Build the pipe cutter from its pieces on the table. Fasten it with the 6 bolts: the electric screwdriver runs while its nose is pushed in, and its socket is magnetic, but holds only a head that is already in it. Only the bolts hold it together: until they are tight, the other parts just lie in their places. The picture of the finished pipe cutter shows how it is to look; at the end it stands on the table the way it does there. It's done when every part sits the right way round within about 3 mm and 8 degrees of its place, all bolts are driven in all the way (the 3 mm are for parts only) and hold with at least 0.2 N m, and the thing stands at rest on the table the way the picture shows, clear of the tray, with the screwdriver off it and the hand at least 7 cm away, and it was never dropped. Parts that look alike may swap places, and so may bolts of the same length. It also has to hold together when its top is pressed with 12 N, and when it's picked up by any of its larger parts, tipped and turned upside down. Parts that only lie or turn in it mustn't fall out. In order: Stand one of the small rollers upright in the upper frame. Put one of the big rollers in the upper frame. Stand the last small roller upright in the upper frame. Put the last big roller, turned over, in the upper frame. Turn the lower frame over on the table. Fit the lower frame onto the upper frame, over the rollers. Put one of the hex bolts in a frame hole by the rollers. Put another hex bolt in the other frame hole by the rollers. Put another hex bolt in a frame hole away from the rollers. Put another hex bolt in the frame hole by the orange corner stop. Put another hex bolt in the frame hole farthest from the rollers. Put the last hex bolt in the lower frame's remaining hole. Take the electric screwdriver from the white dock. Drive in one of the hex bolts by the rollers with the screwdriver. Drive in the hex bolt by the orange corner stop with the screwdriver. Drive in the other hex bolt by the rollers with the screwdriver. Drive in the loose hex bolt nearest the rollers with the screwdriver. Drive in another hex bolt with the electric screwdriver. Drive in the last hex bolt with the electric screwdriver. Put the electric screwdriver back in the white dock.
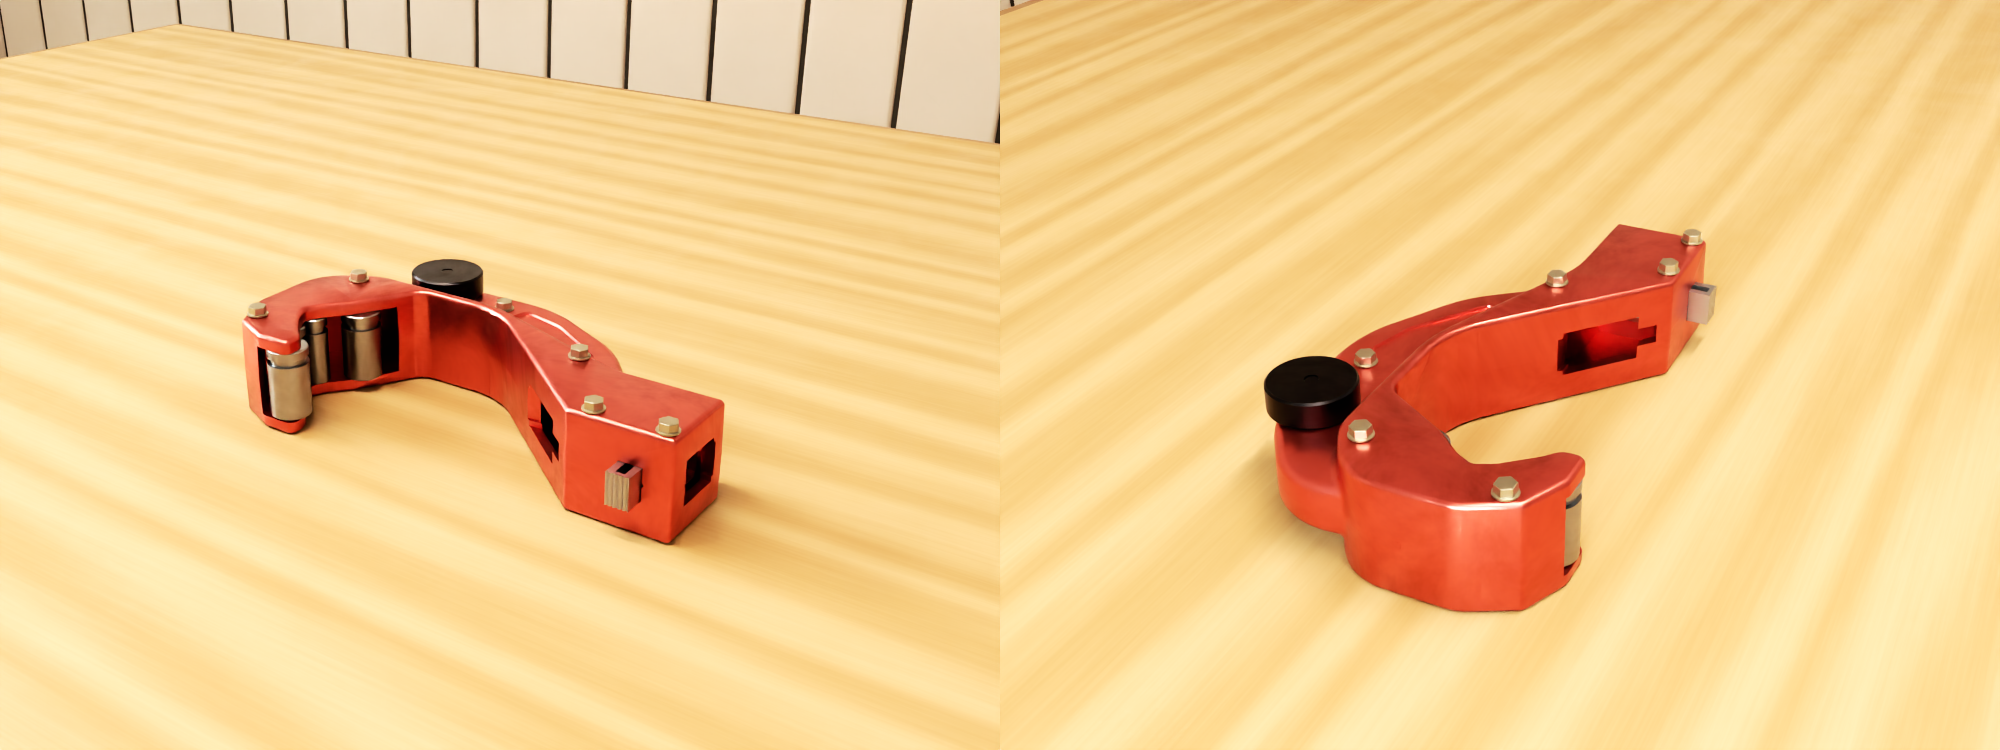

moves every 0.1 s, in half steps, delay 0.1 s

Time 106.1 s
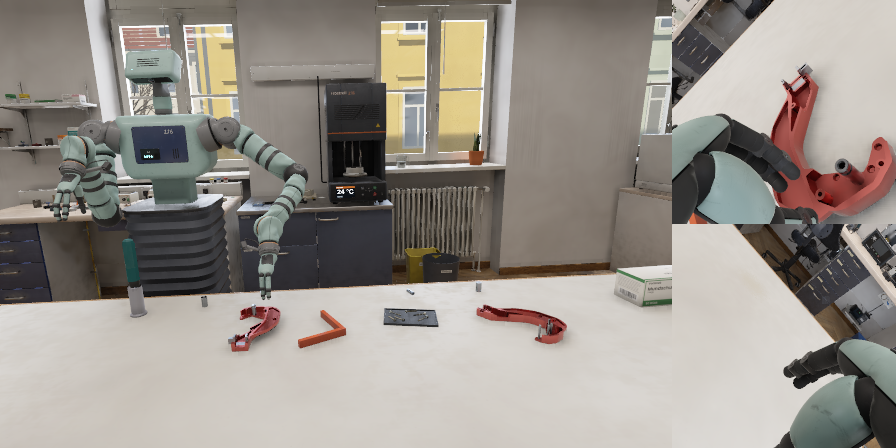C513 R313547524499600500505500400081t513490603i518589604m503589605e297560591 L444610523497600497484503599025t512479605i518442606m503442605e462533610

L452478521500520498500
L425492530502532498500
L413500536502536498500
L411504536502538498500
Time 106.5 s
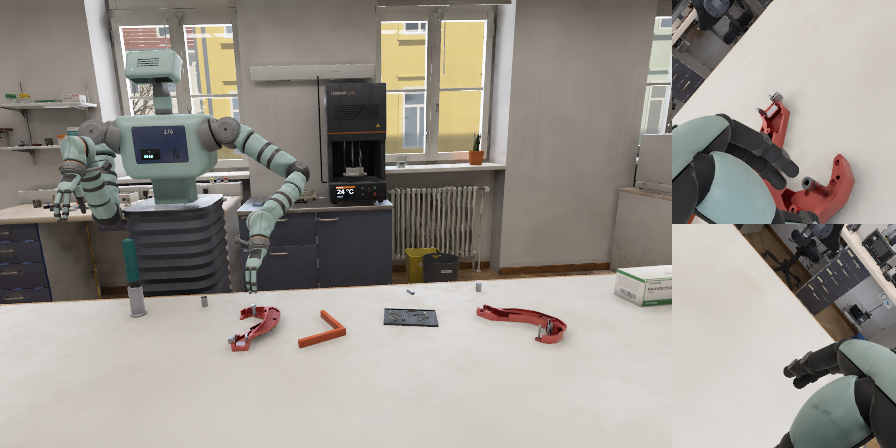C513 R313547524499600500505500400081t513490603i518589604m503589605e297560591 L432607528498600498502502600029t512482605i518440606m503440606e464531611

L412506540502538498500
L412504542502538500500e495500489
L416504542502536500500
L422504537502534498500
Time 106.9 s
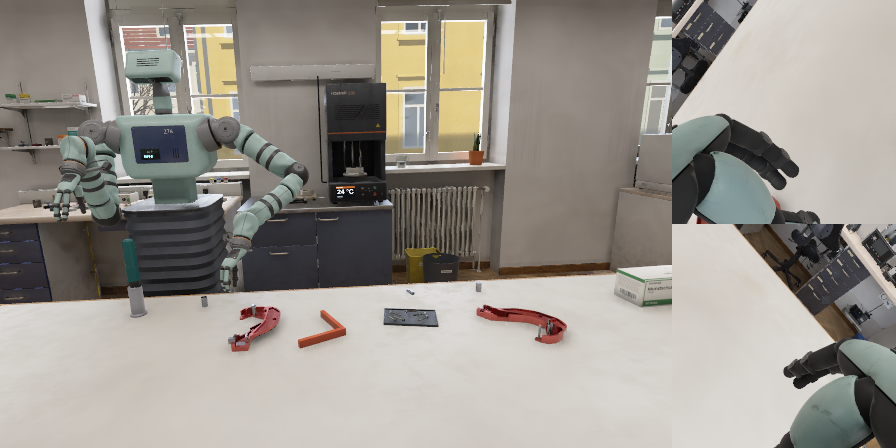C513 R313546524499600500505500400081t513490603i518589604m503589605e297559591 L413608536499600499530501595029t512482605i518440606m503440606e462533611

L439506529502526498500
L462502520500516500500
L481498510500508500500
L492498505
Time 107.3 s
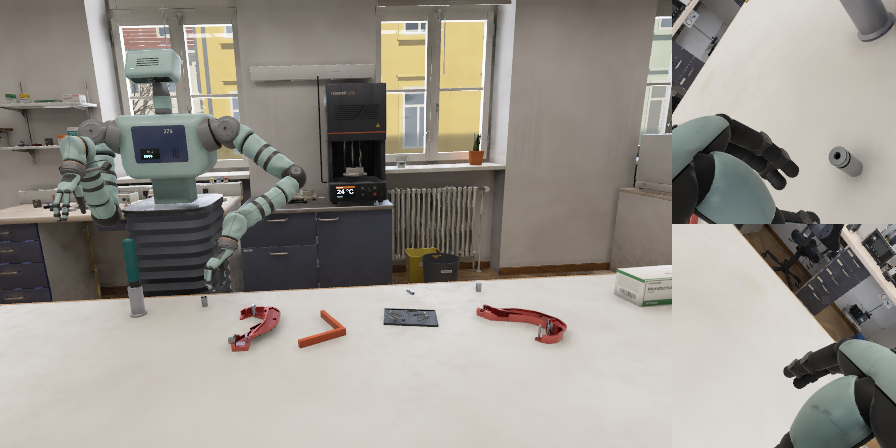C513 R313547524499600500505500400081t513490603i518589604m503589605e297559591 L402610542500600499545500589029t512482605i518440606m503440606e461534609

hold
hold
hold
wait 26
L482502500
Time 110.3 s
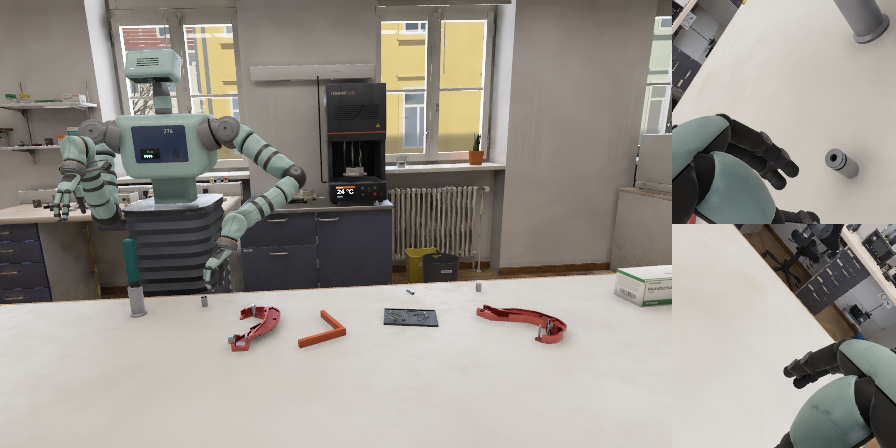C513 R313547524499600500505500400081t513490603i518589604m503589605e297559591 L402610542501600500546500589029t512482605i518440606m503440606e460534609

L457510497
L451520495
L457528495
L472526499
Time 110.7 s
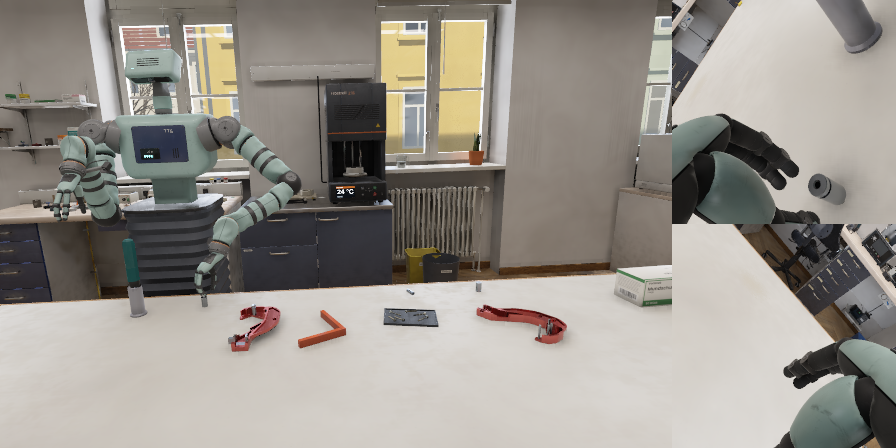C513 R313547524499600500505500400081t513490603i518589604m503589605e297559591 L394614541501600500546500589029t512482605i518440606m503440606e456540607

L488518501
L498510502
hold
hold
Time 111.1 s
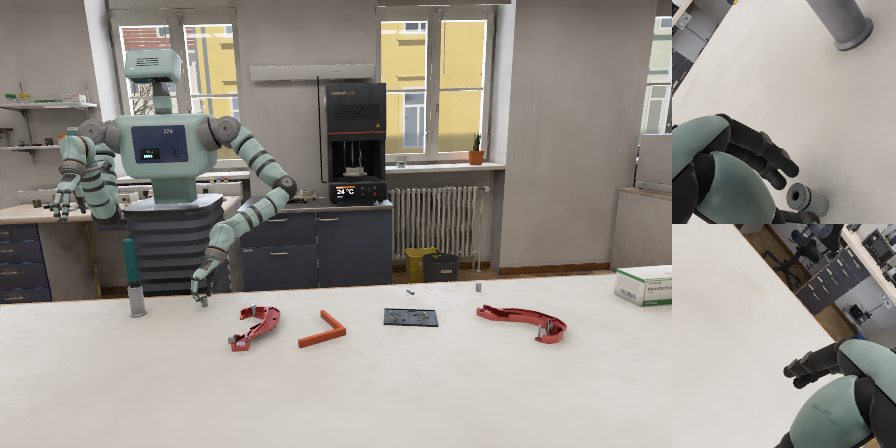C513 R313547524499600500505500400081t513490603i518589604m503589605e297559591 L392618541501600500546500589030t512482605i518440606m503440606e452544607

L498496502
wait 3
L498500502
L498502502500500502500
L500502502
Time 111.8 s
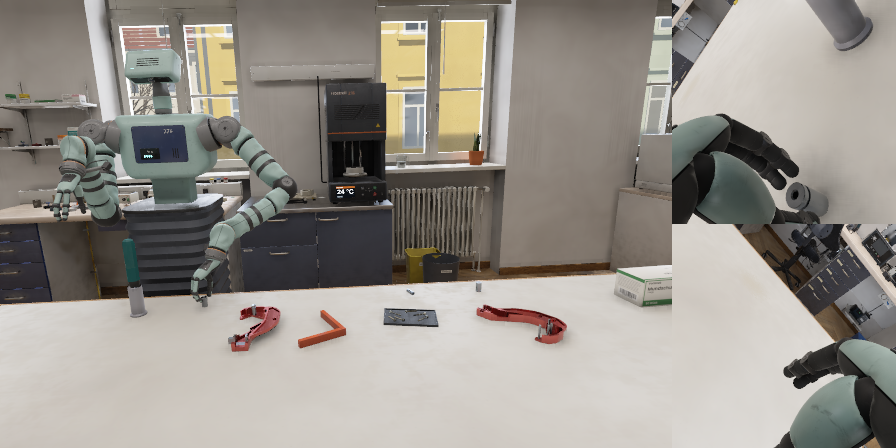C513 R313547524499600500505500400081t513490603i518589604m503589605e297559591 L392618541501600500546500589030t512482605i518440606m503440606e452544607

L500502502
hold
hold
Lt500495500i500506500m500504500
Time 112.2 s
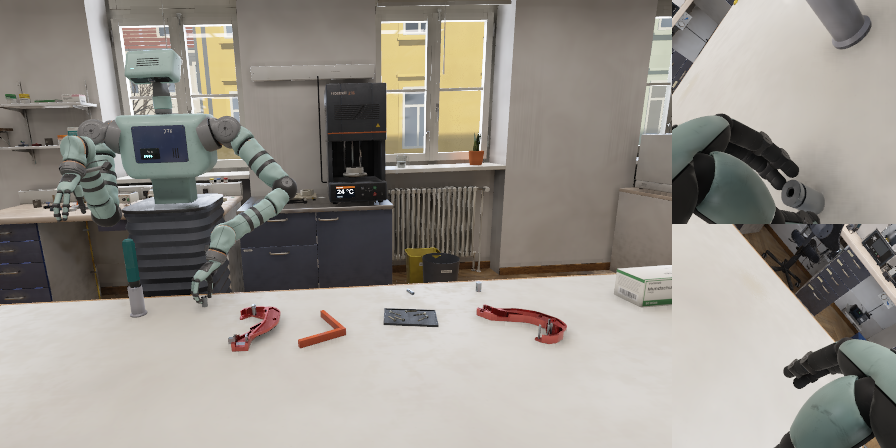C513 R313547524499600500505500400081t513490603i518589604m503589605e297559591 L392619541500600500546500589030t512482605i518440606m503440606e452544607

Lt500494500m500506500
Lt500494500
Lt500496499i499504499m500501499
Lt501493498i499507498m500502499
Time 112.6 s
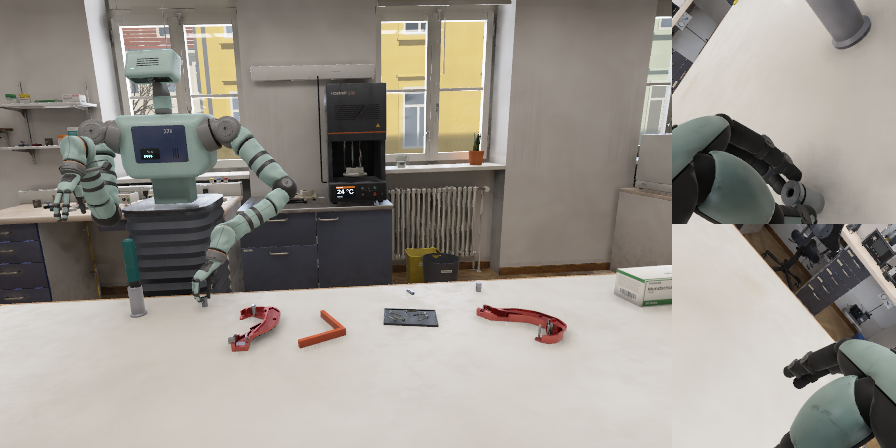C513 R313547524499600500505500400081t513490603i518589604m503589605e297559591 L392619541500600500546500589019t513476605i518446606m503445606e452544607

Lt501491498i499508498m500503499
Lt501492498
hold
Lt501493498i500507498m500502500
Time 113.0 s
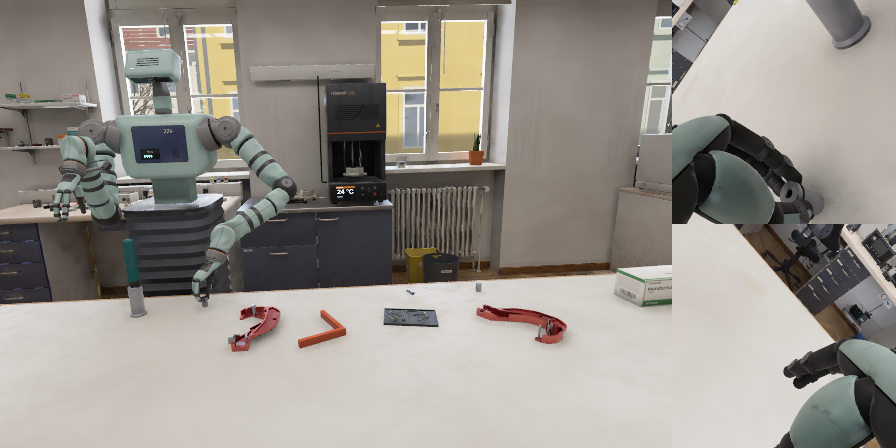C513 R313547524499600500505500400081t513490603i518589604m503589605e297559591 L392619541500600500546500589013t513473604i517448605m503447605e452544607

hold
hold
Lt500492498
Li499507498
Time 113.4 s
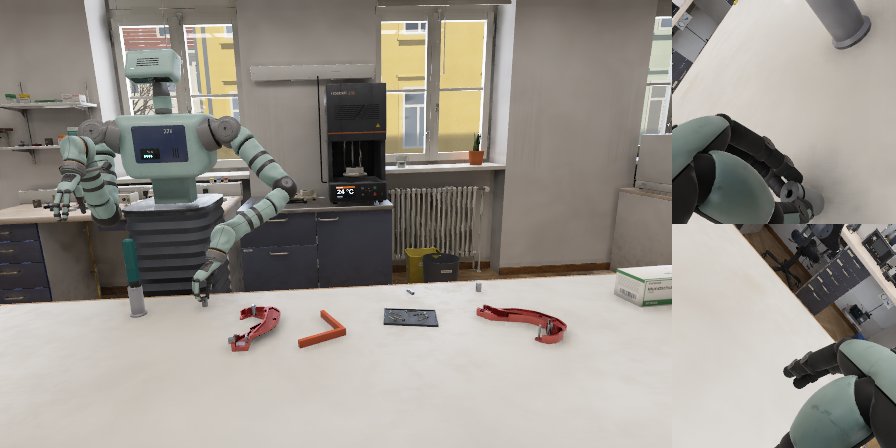C513 R313547524499600500505500400081t513490603i518589604m503589605e297559591 L392619541500600500546500589012t513473604i518448605m503448605e452544607

hold
Lt501492498
Li500507498m500502499
hold
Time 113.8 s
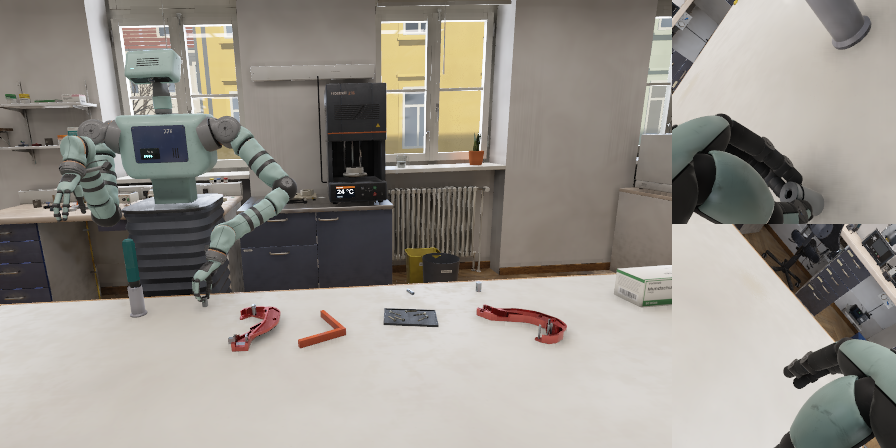C513 R313547524499600500505500400081t513490603i518589604m503589605e297559591 L392619541500600500546500589012t512473604i517449605m503448605e452544607

hold
hold
Lt502492498
hold
hold
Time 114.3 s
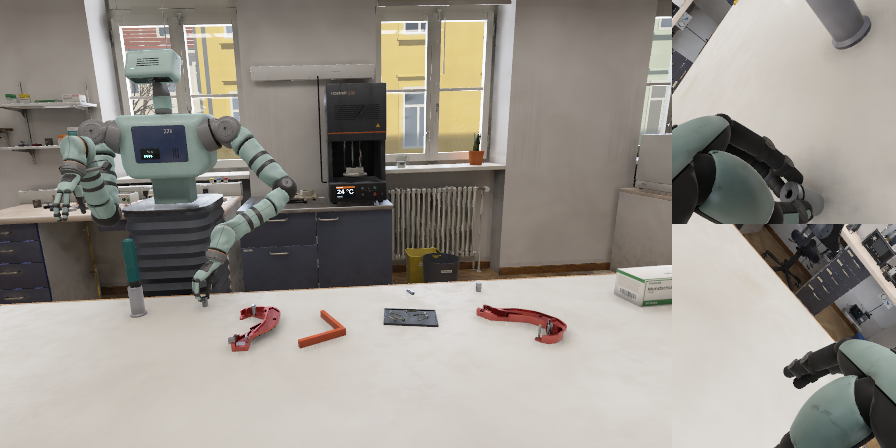C513 R313547524499600500505500400081t513490603i518589604m503589605e297559591 L392619541500600500546500589012t512473604i518449605m503448605e452544607

hold
hold
hold
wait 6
L498488502
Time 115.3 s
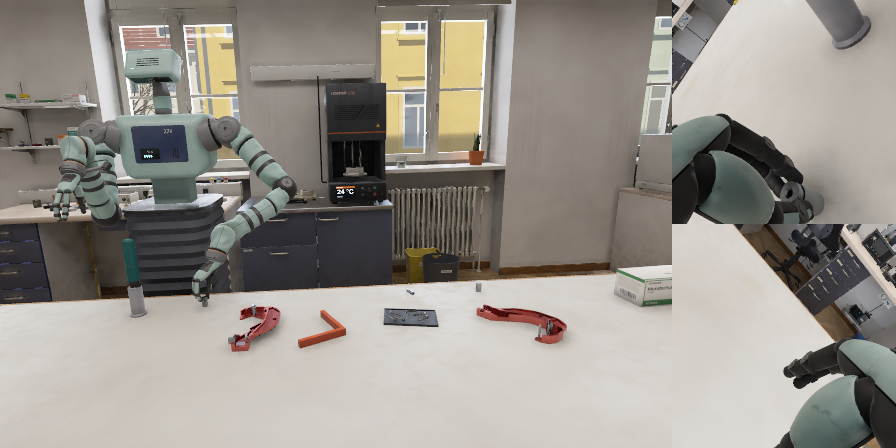C513 R313547524499600500505500400081t513490603i518589604m503589605e297559591 L392619541500600500546500589012t513473604i518449605m503448605e452544607

L500472502
L498456502
L494440501
L502434496500498500500e525468487
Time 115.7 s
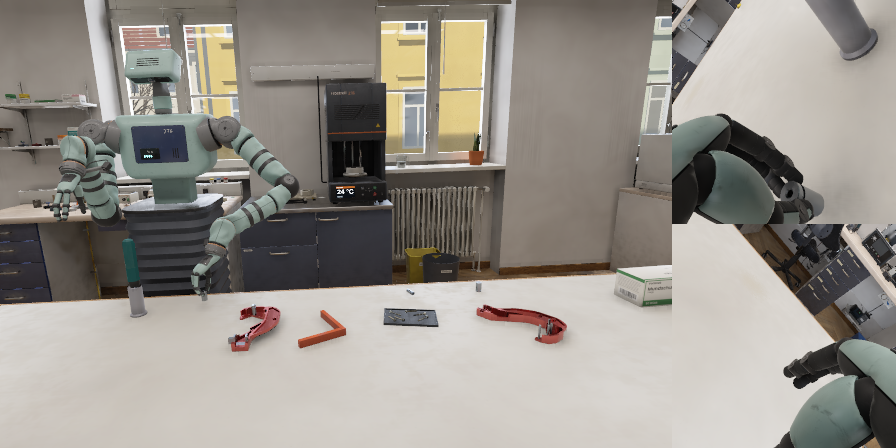C513 R313547524499600500505500400081t513490603i518589604m503589605e297559591 L392612541500600500546500589012t513473604i518449605m503448605e454542607

L521438492
L544456481502494500500
L565480469502490500500
L576496461500490500500
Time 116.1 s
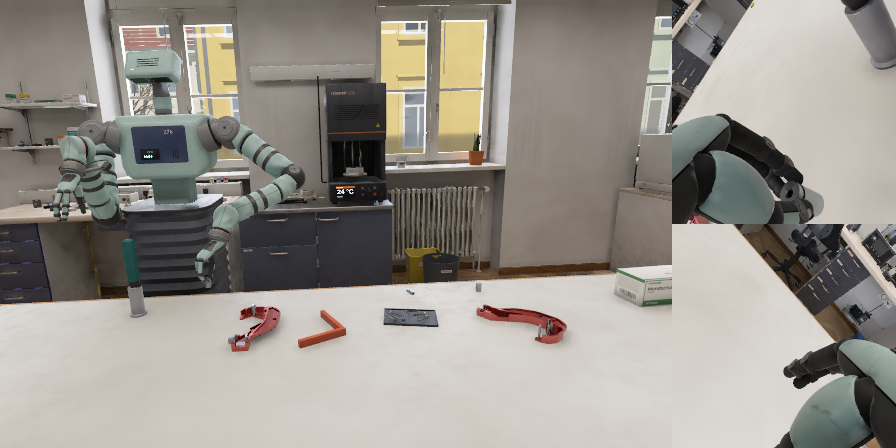C513 R313547524499600500505500400081t513490603i518589604m503589605e297560591 L399602537500600500543500590012t513473604i518449605m503448605e460534605

L580498459500490498500
L582498459500490498500
L584502458498490500500
L584504456498490500500
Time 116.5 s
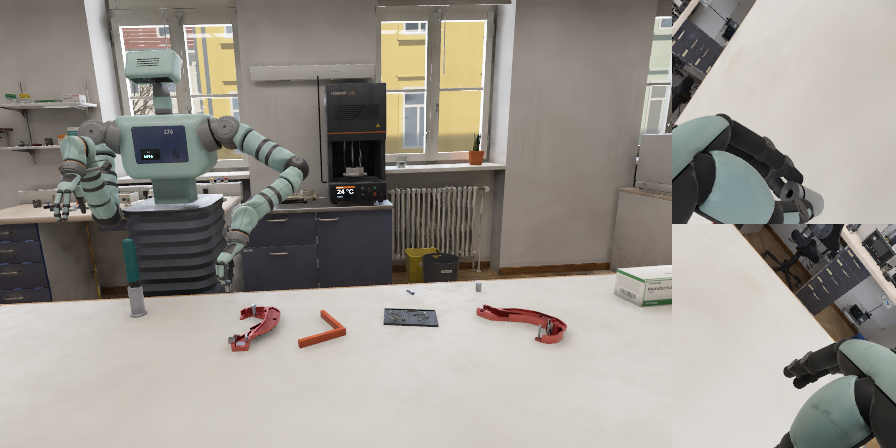C513 R313547524499600500505500400081t513490603i518589604m503589605e297560591 L417602528500600501536499593012t513473604i518449605m503448605e464526603

L582504457500488498500
L576504459500490498500
L566508464500492500500
L547512475500492498500
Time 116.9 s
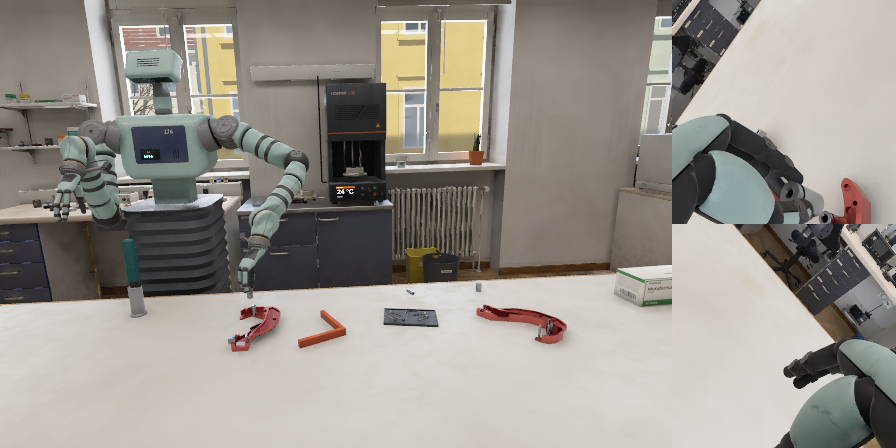C513 R313547524499600500505500400081t513490603i518589604m503589605e297560591 L435605519500600501529500596011t513472604i518449605m503448605e464521598

L521514490
L504512500
hold
hold
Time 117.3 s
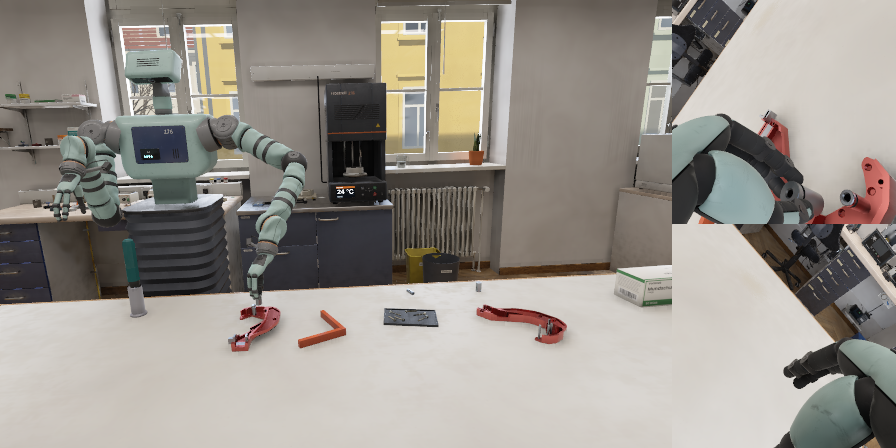C513 R313547524499600500505500400081t513490603i518589604m503589605e297560591 L440608516500600501526499597011t513472604i518449605m503448605e462522595

hold
hold
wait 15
L496500504
L493508507
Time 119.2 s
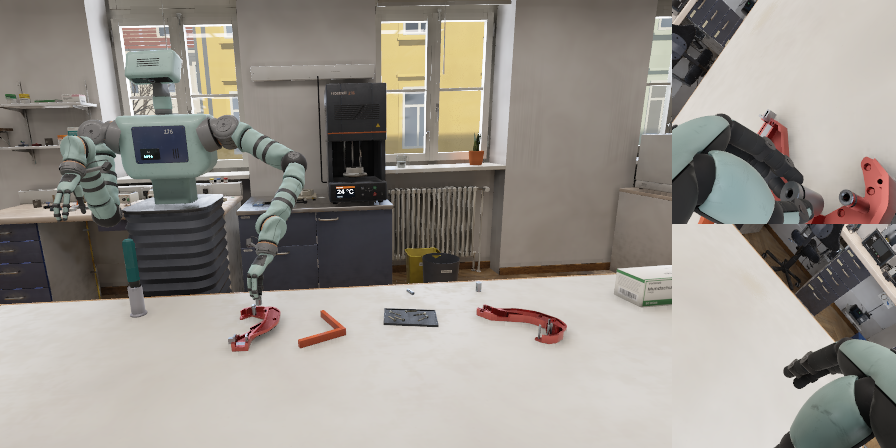C513 R313547524499600500505500400081t513490603i518589604m503589605e297560591 L440608516501600500526499597011t513472604i518449605m503448605e462522595

L492514505
L496520504
L496522504i499507498
L498522502
